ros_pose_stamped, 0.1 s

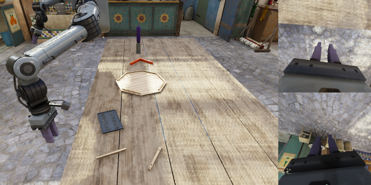R 469 -323 135, 49 -9 -87, -18 96 -20, 26. L 269 783 70, -6 7 -100, 36 93 4, 24. Base. Camera 105 1362 595, -26 -80 -54, -95 30 1
right_pose: {position: {x: 0.4693, y: -0.3230, z: 0.1352}, orientation: {x: -0.115, y: 0.959, z: -0.076, w: 0.247}}
right_gripper: {position: 0.0259}
left_pose: {position: {x: 0.2685, y: 0.7830, z: 0.0701}, orientation: {x: -0.184, y: -0.982, z: -0.027, w: 0.034}}
left_gripper: {position: 0.0241}
base: {forward: 0.0000, left: 0.0000, turn_left: 0.000}

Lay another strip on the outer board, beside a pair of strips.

right_pose: {position: {x: 0.4696, y: -0.3230, z: 0.1352}, orientation: {x: -0.115, y: 0.959, z: -0.076, w: 0.246}}
left_pose: {position: {x: 0.2165, y: 0.7853, z: 0.0651}, orientation: {x: -0.123, y: -0.992, z: -0.019, w: 0.023}}
base: {forward: -0.0002, left: 0.0001, turn_left: 0.000}
